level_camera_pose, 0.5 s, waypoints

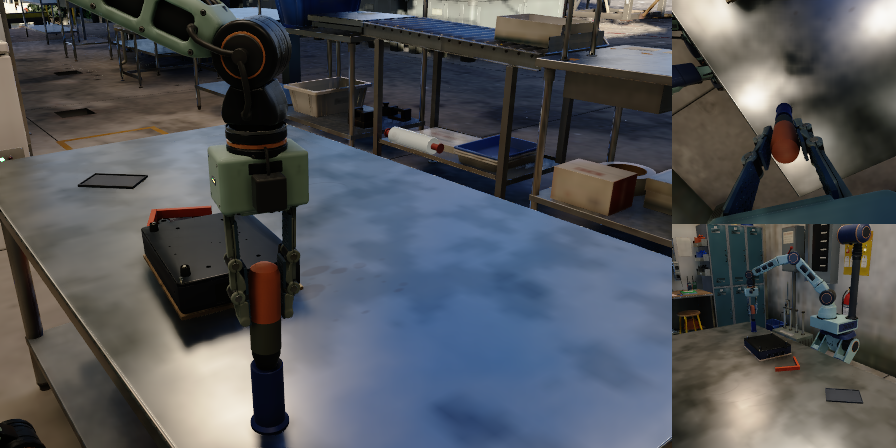R -85 363 645, -1 100 -1, 93 1 37, 36. Base. Camera 532, 0 38 92, 100 1 0
R479591411499600499593501537036 B500500500

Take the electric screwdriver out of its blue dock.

R479589412499600499593501537027
